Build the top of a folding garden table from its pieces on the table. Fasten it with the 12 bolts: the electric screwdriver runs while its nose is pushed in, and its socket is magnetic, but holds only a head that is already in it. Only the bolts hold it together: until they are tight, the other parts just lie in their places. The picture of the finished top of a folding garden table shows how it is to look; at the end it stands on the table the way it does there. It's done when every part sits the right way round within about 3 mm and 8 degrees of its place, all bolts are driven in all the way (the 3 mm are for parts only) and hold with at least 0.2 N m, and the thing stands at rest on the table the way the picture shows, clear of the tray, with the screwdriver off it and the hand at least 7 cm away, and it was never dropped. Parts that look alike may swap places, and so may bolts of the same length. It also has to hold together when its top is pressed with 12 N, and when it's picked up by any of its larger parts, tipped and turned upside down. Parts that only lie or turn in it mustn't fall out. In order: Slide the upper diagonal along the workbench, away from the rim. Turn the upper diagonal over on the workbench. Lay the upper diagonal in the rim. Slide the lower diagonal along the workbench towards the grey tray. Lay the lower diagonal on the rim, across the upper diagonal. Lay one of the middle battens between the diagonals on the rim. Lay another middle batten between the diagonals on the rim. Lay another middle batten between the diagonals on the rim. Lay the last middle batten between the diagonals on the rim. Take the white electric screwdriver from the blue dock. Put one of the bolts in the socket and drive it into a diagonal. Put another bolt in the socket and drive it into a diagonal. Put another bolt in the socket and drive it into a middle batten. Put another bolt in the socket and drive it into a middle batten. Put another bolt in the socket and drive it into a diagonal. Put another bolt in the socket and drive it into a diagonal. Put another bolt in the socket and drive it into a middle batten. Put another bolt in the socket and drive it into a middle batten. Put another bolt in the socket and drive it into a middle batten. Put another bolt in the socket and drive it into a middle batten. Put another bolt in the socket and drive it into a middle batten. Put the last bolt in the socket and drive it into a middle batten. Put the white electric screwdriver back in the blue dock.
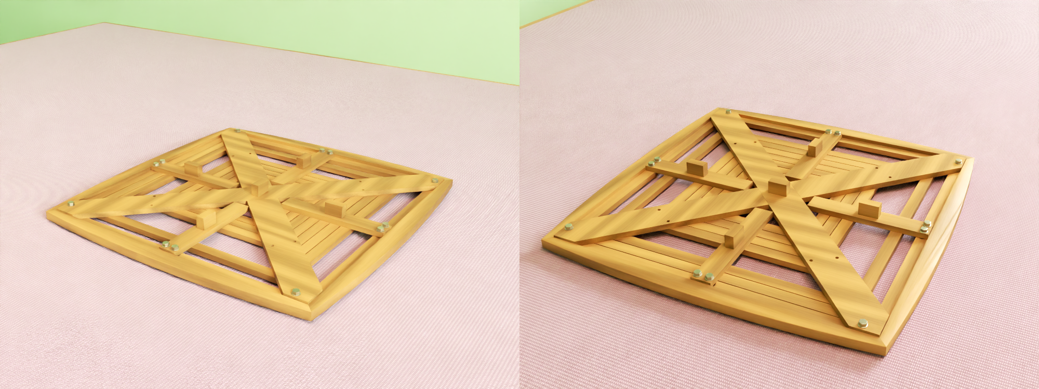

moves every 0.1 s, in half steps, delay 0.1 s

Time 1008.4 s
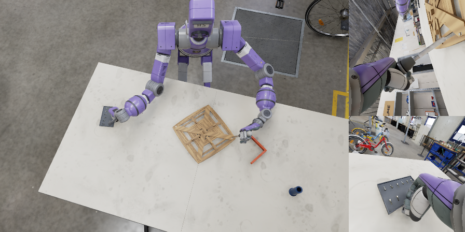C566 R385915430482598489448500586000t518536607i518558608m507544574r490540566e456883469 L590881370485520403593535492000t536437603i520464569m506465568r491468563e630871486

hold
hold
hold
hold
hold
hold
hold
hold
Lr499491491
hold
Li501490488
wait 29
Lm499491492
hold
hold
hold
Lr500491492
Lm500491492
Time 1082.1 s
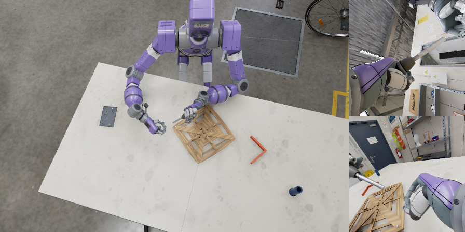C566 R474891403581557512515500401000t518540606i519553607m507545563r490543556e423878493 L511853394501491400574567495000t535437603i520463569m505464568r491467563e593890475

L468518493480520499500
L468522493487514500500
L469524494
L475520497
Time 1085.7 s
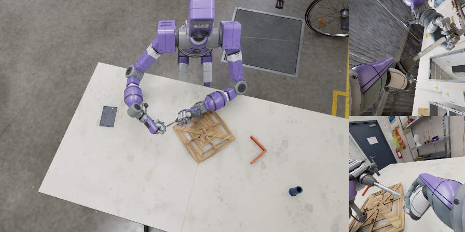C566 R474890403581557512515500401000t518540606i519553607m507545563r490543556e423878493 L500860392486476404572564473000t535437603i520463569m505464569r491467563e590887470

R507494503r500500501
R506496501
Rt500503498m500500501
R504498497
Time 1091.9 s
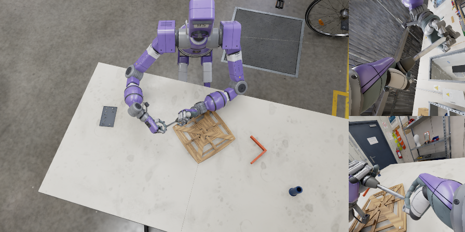C566 R476888403581557512515500401000t518540606i519552608m507545565r490542558e423877493 L500859392486476404572564473000t535437603i520463569m506464568r491467563e590887470

Ri500497498
R501500503
R500500504 Lm499491492
R500500504 Lr499491492
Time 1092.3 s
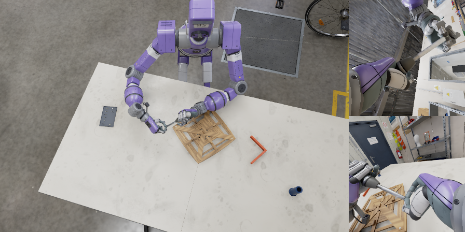C566 R476889403581557512515500401000t518540606i519552608m507545565r490542558e423877493 L500859392486476404572564473000t535437603i520463569m506465568r491468562e590887470

hold
R499498502
hold
Li502490488
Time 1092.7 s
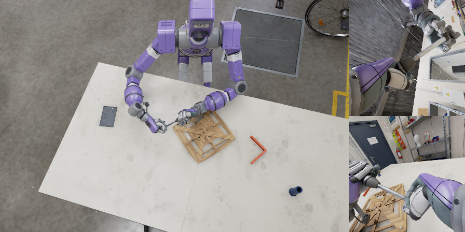C566 R476888403581557512515500401000t518540606i519552608m507545565r490542558e423877493 L500859392485476404572564473000t535437603i520463569m505464569r491467563e590887470

R501498498
hold
hold
R502498501
Lm500492491
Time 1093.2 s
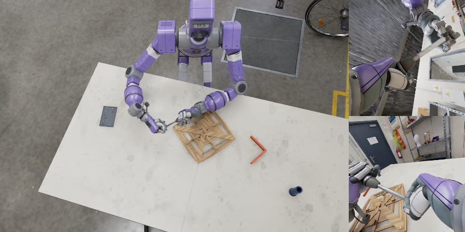C566 R476888403581557512515500401000t518540606i519552608m507545565r490542558e423877493 L500859392486476404572564473000t535437603i520463569m505464569r491467563e590887470

Li501490488
R496502500
R492506498
R489508499 Lm501491492
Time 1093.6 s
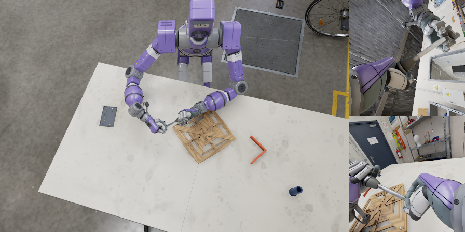C566 R475888403581557512515500401000t518540606i519552608m507545565r490542558e423877493 L500859392486476404572564473000t535437603i520463569m505465568r491467563e590887470

R489508499
R489510499
Lr499492491
R497502501
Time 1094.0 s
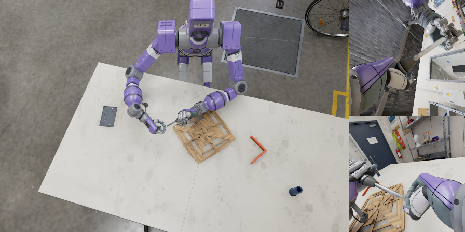C566 R473890403581557512515500401000t519541606i519552608m507545565r490542558e423878493 L500859392486476404572564473000t535437603i520463569m506464569r491467563e590887470

R500502500t499503499
Lm500491491
R500498500
hold
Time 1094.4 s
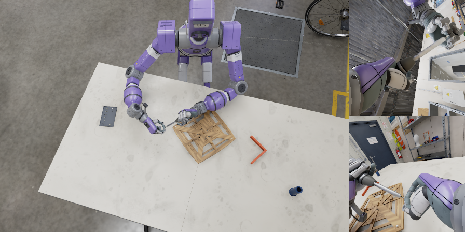C566 R473891403581557512515500401000t518541606i519552607m507545565r490542558e423878493 L500859392486476404572564473000t535437603i520463569m506464568r491467563e590887470

hold
Lm499491492
hold
hold
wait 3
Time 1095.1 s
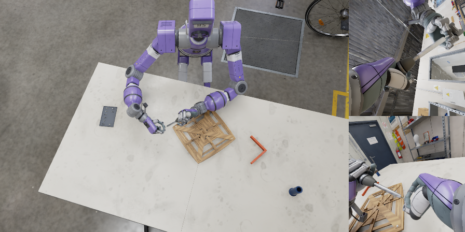C566 R473890403581557512515500401000t518541606i519552607m507545565r490542558e423878493 L500859392486476404572564473000t535437603i520463569m505465568r491467563e590887470

hold
hold
hold
hold
Lm500492491r500491491
hold
hold
hold
Lm501491492
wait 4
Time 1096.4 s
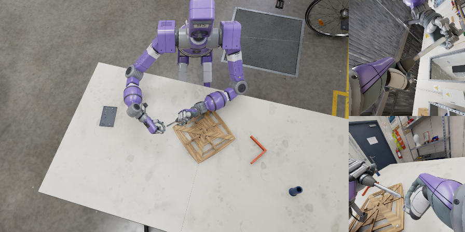C566 R473890403581557512515500401000t518541606i519552607m507545565r490542558e423878493 L500859392486476404572564473000t535437603i520463569m506464568r491467563e590887470

hold
Lm500491491
hold
hold
Lm499491492r499492491
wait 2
Li501490488
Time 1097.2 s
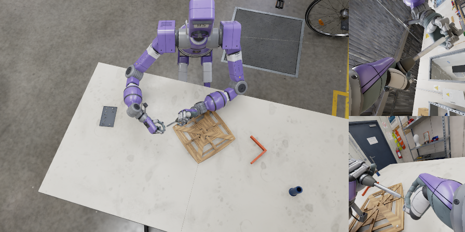C566 R473890403581557512515500401000t518541606i519552607m507545565r490542558e423878493 L500859392486476404572564473000t535437603i520463569m505464568r491467563e590887470

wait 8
Lm500491491
hold
hold
hold
L504496500
Rt500500499i500500499m500500502r500499503 L516488503501500498500m501491492
R502502501t500497500i500504500m500497505r500499505 L531486506503500495500
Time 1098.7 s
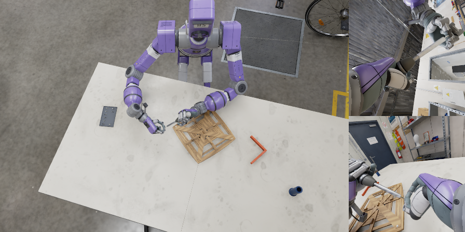C566 R473890403581557512515500401000t518541606i519552607m507545565r490542558e423878493 L500859392486476404572564473000t535437603i520463569m505465568r491467563e592887470

R504504502496500503500t500495501i499506501m500499504r500499506 L549496512505502485500
R513506506493498510500t500496501r500499506 L566508516507502477500
R534498512487498518500m500500502 L573514519507502472500
R554490517483498525500m500500502 L575514520506502469500
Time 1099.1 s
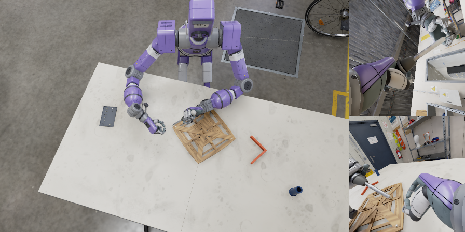C566 R475891404578562511516497401000t518537606i518557608m507543569r490540565e422878495 L511859395482481403579555474000t535437603i520463569m506464568r491467563e606885476

R564486519484498530500 L575514520506502469500m500491491
R567486518485496531500m500500502 L575514518506502469500
R568488519485496531500m499500502 L575514518506502469500
R568490519487496532500m499500502 L576514516506502469500m499491492e578440531
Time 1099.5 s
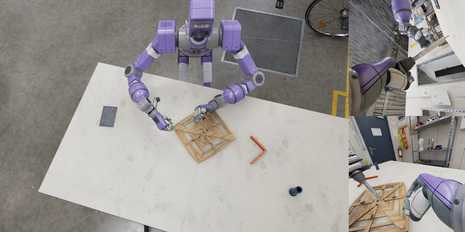C566 R486890407565576505519490402000t518536606i518558608m507543571r490540566e422876494 L525862399478488403589539475000t535437603i520463569m506465568r491467563e619880482

R571492518488496534500m500501502 L576514516506502469500
R571492518490496535500 L576514516504502469500
R571490518493496534500 L577518519504502469500i501491487e561434540
R570490520494496535500 L577518519504504469500e563404530
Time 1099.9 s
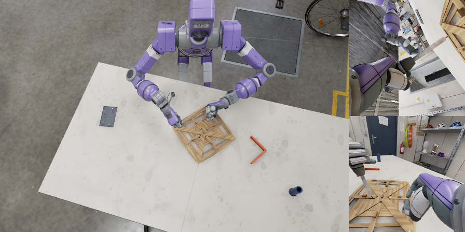C566 R500888410545589500525487404000t518536606i518558608m506543574r490540566e426877487 L540866403475496403595519474000t535437603i520463569m505464568r491467563e634869489

R569490517496496536500 L572516517503504470500
R567492517499496535500 L564518510504502473500
R567490517501496536500 L543526507504500482500
R567492518502498534500 L524532505502500490500
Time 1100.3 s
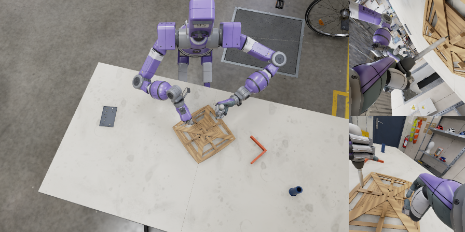C566 R515887414518598498530492405000t518536606i518558608m507544574r490540566e442875470 L556870406473504404596497473000t535437603i520464569m505465568r491467563e646847495

R553492514502498528500 L507534503
R538494509502498519500 L502528501r499491492
R518498504502498510500 L497514501m500491491
R506500501
